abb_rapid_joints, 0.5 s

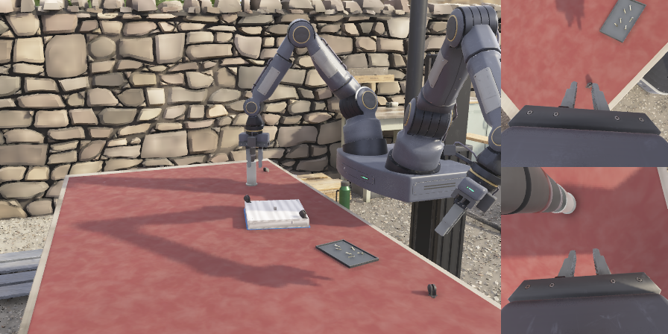R joints -13 41 -43 106 13 34 90, 429 -328 111, 0 0 -100, -86 51 0, 32. L joints 61 26 -15 93 37 57 28, 285 576 158, 43 -26 -86, -77 -61 -20, 28. Torso joints 546. Base. Camera 955 1374 531, -28 -93 -24, -96 29 -2
T_ROB_R: MoveAbsJ [-13.3,41.5,-42.5,106.5,13.5,34.1,90.3], vmax, fine, tool0;
T_ROB_R: g_MoveTo 32.3;
T_ROB_L: MoveAbsJ [61.4,25.8,-15.0,92.5,36.9,57.3,27.6], vmax, fine, tool0;
T_ROB_L: g_MoveTo 27.9;
Set_torso [546.2];
Set_base [0.0,0.0,0.0];

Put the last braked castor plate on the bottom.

T_ROB_L: MoveAbsJ [47.9,26.5,-17.5,95.3,12.0,42.6,19.7], vmax, fine, tool0;
